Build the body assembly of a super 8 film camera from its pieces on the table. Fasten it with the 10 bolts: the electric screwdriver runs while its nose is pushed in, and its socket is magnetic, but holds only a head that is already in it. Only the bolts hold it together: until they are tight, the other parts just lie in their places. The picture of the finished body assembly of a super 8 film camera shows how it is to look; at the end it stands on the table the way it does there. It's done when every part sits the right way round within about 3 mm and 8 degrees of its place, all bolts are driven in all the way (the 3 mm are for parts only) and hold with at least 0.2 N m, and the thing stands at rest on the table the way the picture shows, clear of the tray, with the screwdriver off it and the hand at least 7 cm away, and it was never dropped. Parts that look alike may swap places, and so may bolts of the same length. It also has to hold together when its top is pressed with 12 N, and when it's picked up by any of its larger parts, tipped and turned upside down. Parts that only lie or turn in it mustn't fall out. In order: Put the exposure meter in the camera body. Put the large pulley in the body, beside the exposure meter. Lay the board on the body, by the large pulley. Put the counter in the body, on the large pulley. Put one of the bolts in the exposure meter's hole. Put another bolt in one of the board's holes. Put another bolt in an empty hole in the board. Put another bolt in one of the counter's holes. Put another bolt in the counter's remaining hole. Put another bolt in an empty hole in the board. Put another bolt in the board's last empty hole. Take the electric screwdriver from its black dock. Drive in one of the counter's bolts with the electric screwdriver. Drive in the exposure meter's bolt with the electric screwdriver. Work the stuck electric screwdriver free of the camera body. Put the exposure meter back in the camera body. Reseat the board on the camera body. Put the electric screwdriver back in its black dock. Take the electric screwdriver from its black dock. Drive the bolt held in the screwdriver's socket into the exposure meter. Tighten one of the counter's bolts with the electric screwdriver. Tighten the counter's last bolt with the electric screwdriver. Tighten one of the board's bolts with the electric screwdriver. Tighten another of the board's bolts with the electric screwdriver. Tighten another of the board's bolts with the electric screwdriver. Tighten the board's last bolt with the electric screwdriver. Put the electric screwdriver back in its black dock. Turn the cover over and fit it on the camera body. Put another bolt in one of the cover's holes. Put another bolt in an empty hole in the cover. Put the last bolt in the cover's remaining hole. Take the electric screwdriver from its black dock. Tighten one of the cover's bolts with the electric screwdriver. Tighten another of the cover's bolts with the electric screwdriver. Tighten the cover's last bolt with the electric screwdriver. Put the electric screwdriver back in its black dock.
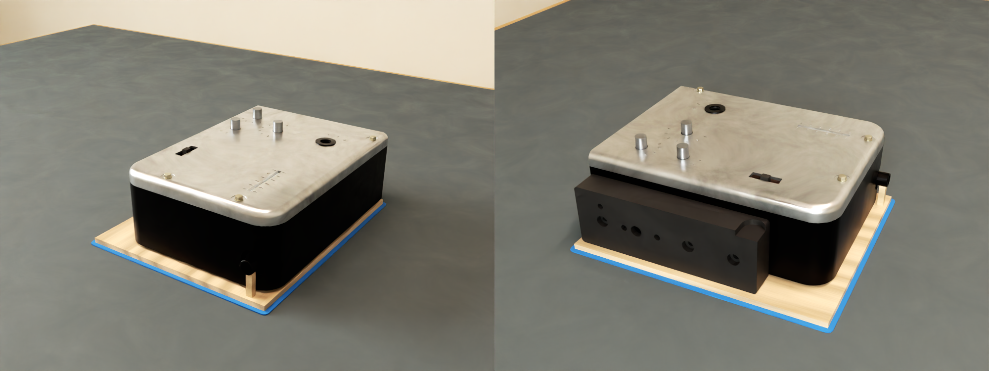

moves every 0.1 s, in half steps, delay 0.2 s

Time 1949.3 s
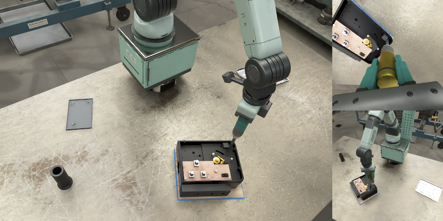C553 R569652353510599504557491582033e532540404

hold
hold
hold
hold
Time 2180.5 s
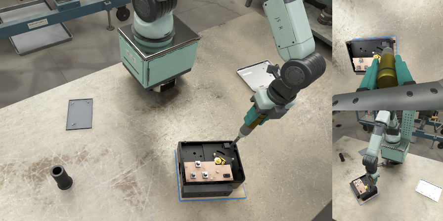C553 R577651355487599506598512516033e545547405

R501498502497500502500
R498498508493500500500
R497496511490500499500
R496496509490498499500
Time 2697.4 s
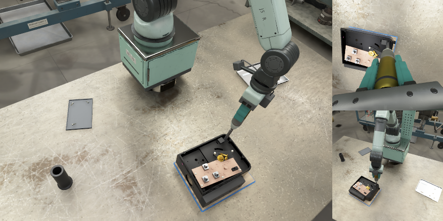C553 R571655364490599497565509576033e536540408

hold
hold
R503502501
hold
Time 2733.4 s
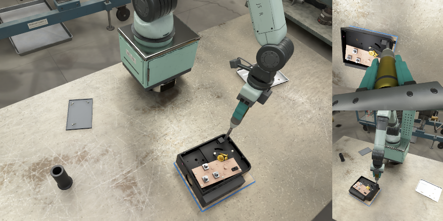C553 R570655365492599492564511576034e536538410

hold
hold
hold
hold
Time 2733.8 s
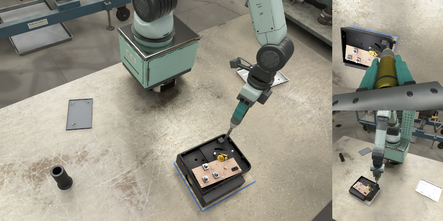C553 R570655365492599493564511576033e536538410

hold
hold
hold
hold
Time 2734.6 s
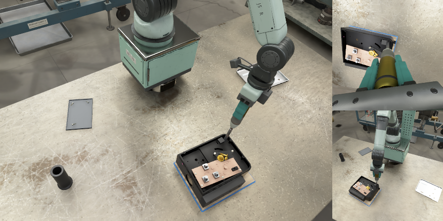C553 R571655365492599493564511576033e536538410

hold
R499502498
hold
hold
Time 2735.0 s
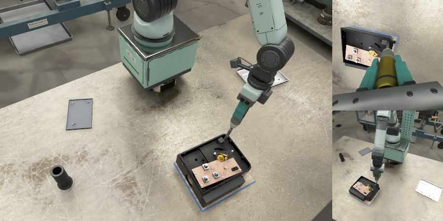C553 R570655365492599493564511576033e536538410

hold
hold
hold
hold
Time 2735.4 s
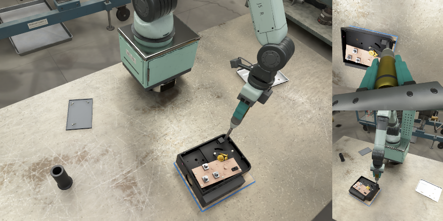C553 R571655365492599493564511576033e536538410

R502502503498500501500
R503500508496500500500
R504500510494500501500
R501502506494500499500
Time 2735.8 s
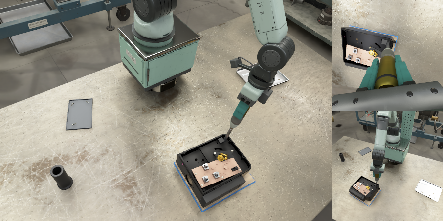C553 R571655366491599492564512576033e536538411

R499502506496500498500
R494498501500500493500
R494498501500498493500
R493498500499500491500
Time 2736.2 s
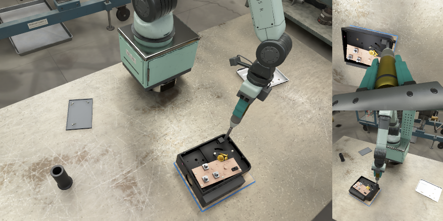C553 R570655367493599489564513576033e536537413

R494498501
hold
R501500502
R505502504497500502500
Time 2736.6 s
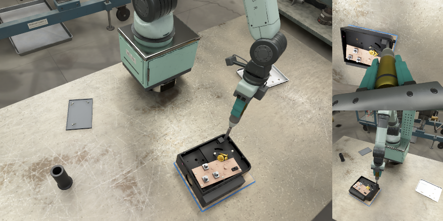C553 R569654367496599489564511576033e534536413

R509500506495500503500
R509500506495500503500
R506500506
hold
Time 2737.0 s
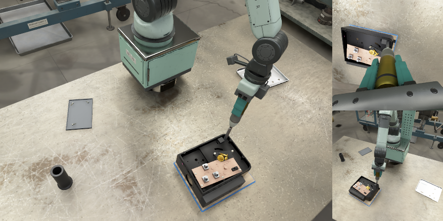C553 R570654367494599487564514575033e535536414

R502500503
R497498499501498497500
R496498498502498496500
R496500498502498496500
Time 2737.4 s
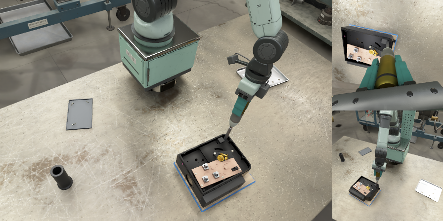C553 R570654367495599487564513575033e534536414

R497498499502500496500
hold
R501498502500500500500
R506500506498500501500
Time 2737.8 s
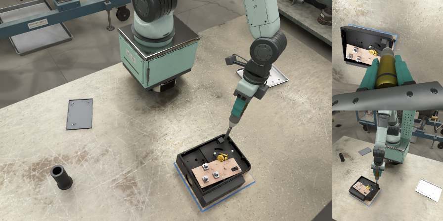C553 R569654367497599488564511576033e533535414

R505500504498500501500
R502500503
R501500502500500500500
hold
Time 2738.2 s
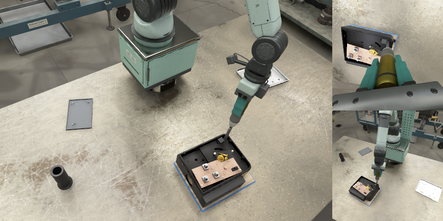C553 R570654367496599487563513576033e534536414

R501500502
R502498503
hold
hold
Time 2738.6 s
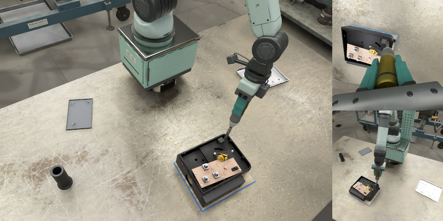C553 R570653367495599487564513576033e534535415

hold
hold
hold
hold
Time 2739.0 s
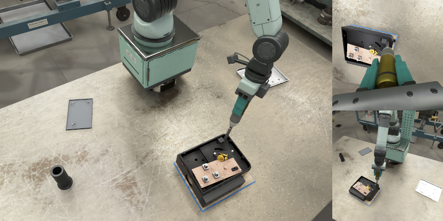C553 R570653367495599487564513576033e534535415

R501504502
R501502502
hold
hold
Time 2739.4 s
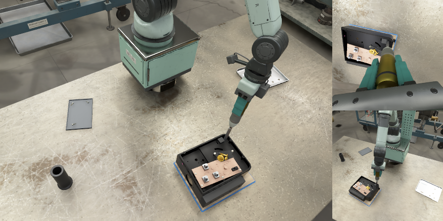C553 R570653367495599487564513576033e534535414

hold
hold
hold
hold
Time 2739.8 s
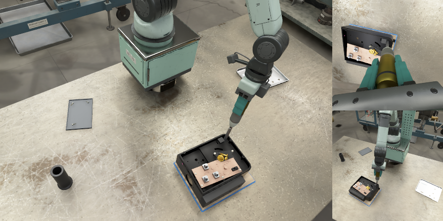C553 R570653367495599487564513576033e534535415

hold
hold
hold
R500502504499500498500
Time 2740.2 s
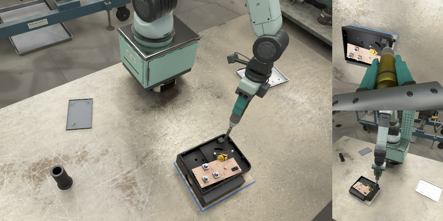C553 R570653367495599487564513576033e534535415

R501502509496500500500
R501502509494500499500
R496502505498500497500
R494500501500500496500
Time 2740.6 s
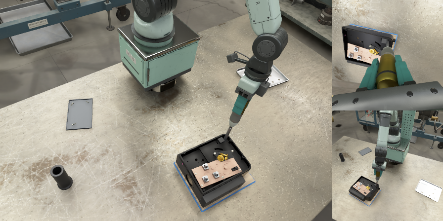C553 R570653368495599485564514576033e534535416

R492502498503500493500
R492500498505500492500
R492498498503498493500
R494500499504500495500
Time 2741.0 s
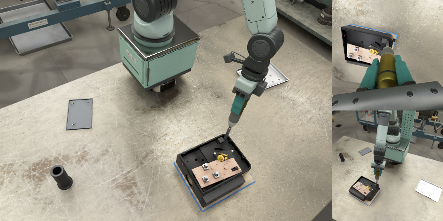C553 R568652367499599487564511576033e531534415

R497500499502500496500
R500500504499500498500
R503502508496500500500
R504502510496500500500
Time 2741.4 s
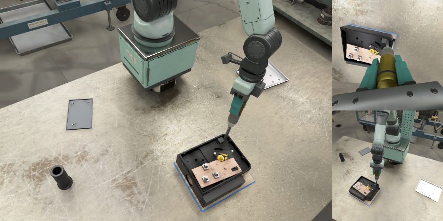C553 R568652367501599488564509576033e529534414

R504500510496500500500
R504504510
R501500506498500501500
R498500501500500500500
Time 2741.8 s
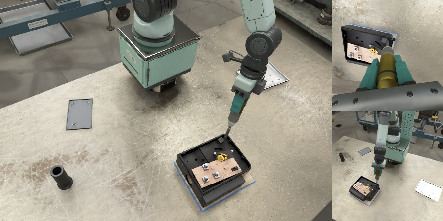C553 R568652368499599484564513576033e531533417

R496502498503500498500
R495500496505500497500
R493498497505502497500
R497500499
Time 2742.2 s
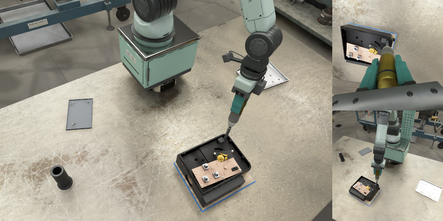C553 R568652367501599486564510576033e530533416

hold
R498502504500500500500
R501502509497500499500
R501502509497500499500
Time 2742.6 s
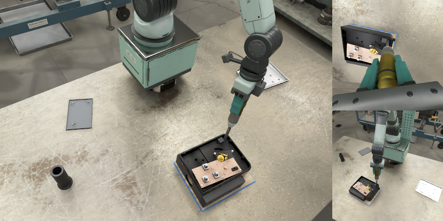C553 R568651367501599488564509576033e529533415

hold
R500500504500500500500
hold
hold
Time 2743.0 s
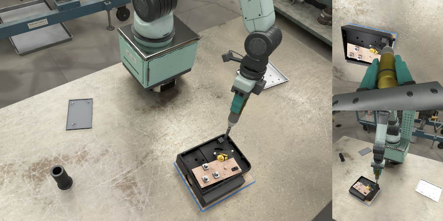C553 R568651368500599486564511576033e530533416

hold
hold
R499500503
hold
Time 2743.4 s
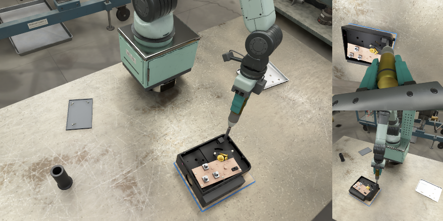C553 R568651368500599486564511576033e530533416

hold
hold
hold
hold
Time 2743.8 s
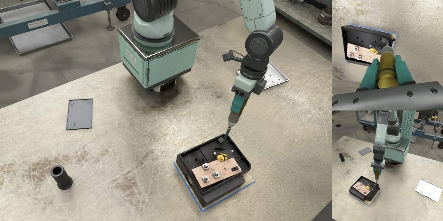C553 R568651368500599486565510576033e530533416

hold
hold
hold
hold
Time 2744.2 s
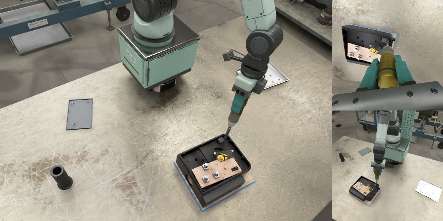C553 R568651368500599486564511576033e530533417

hold
hold
R497504502
hold
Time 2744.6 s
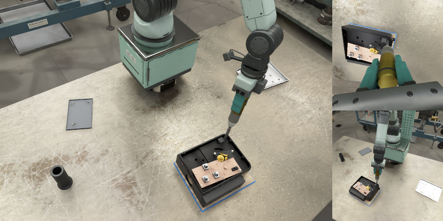C553 R568651368501599486564510576033e530533417

hold
hold
R498504504
R498504508497500499500
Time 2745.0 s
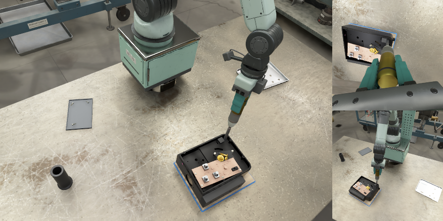C553 R568650368500599486565511576033e530533417

R499502510
R498502508
R494504501501502497500
R493502500504500495500
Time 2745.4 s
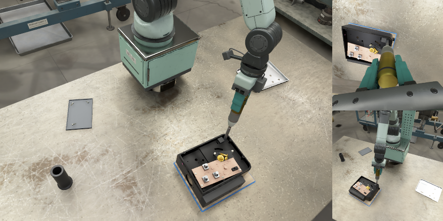C553 R568650368500599484564512576033e530532418

R493498497504500495500
R494500494506500494500
R495504496
R496500498503500498500
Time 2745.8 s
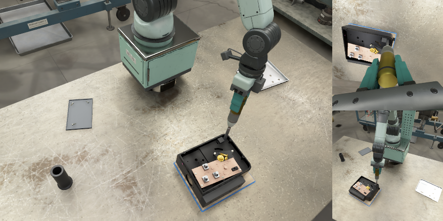C553 R567650368502599486565509576033e528532417

R498500504
R498502508499500498500
R500502512496500500500
R503502512496500500500
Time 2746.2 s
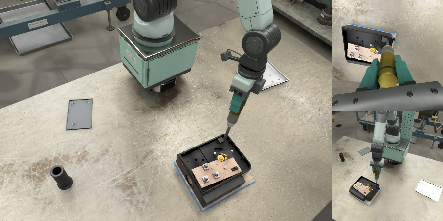C553 R567649367503599488564507576033e527532416

R501502509497500499500
hold
R497500502
R496500498505500497500
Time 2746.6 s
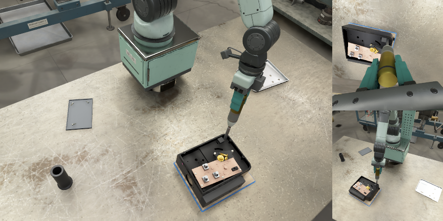C553 R567649369502599484564511576033e528531418

R495502496507500496500
R494500494507500496500
R495500496
hold
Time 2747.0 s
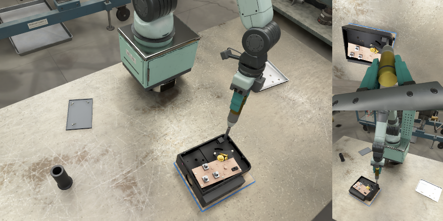C553 R567649368503599487564508576033e527532417

R499500503
R499500506500500500500
R500502507
R499500506500500500500
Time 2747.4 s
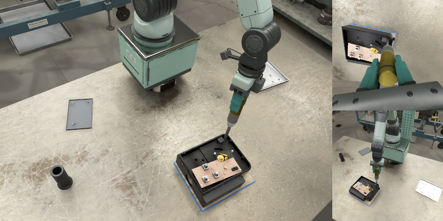C553 R567649367503599487565508576032e527532417

hold
hold
hold
R498504504
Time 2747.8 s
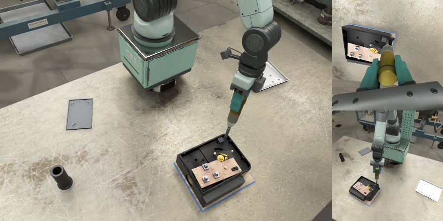C553 R567648368503599487565508576033e527531417

R499502506
R498500504
hold
hold
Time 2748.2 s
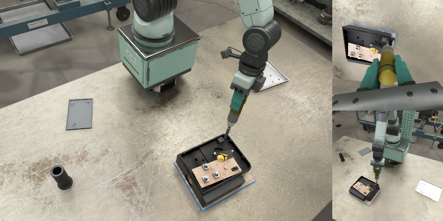C553 R567648368502599486565509576033e527531418

R499502503
hold
hold
R498504504
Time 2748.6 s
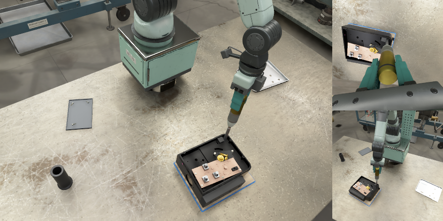C553 R567648368503599487565508576033e527531417

hold
R497502502502500499500
hold
hold
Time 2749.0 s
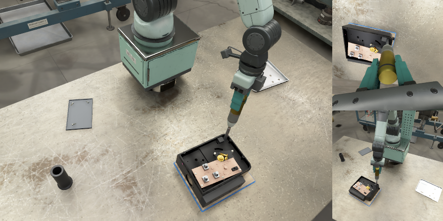C553 R567648368503599486565509576033e527531418

hold
R497506502
R499504506
hold
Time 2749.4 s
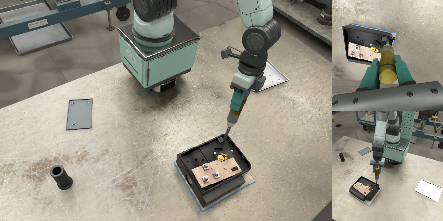C553 R567648368503599486564509576033e526531418

hold
R501504502503500501500
R505502497507500503500
R507504496506500506500
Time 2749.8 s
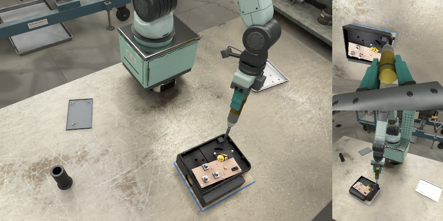C553 R567648368503599485565509576033e527531418

R506502494508500505500
R505502497506500506500
hold
hold
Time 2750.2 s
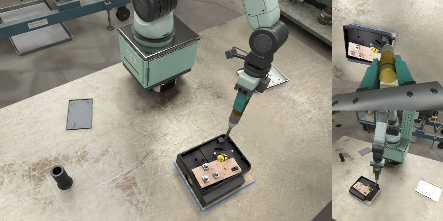C553 R569647367499599489564509576033e528532416

hold
hold
hold
R498506501
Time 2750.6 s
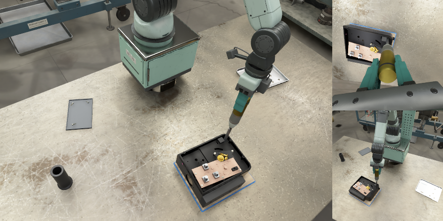C553 R569647367499599489564509576033e529533416

R500504500
R498504501503500501510
R498506501
R498506501502502499500
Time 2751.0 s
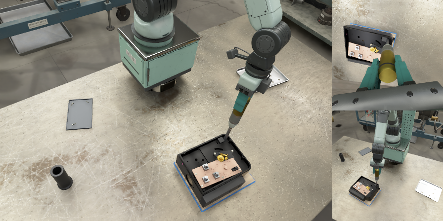C553 R569647367498599489564510576033e529533416

hold
hold
hold
hold
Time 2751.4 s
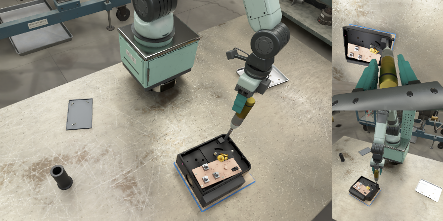C553 R569648367499599490564508576042e529533415

hold
hold
hold
hold
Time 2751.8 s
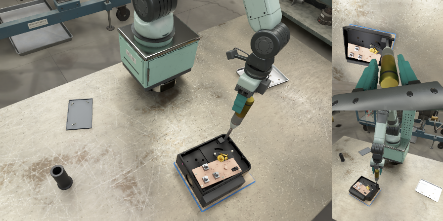C553 R569648367499599490564509576042e529533415

hold
hold
hold
hold
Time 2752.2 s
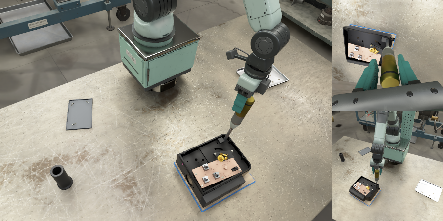C553 R569648367499599490564509576042e529533415

hold
hold
hold
hold
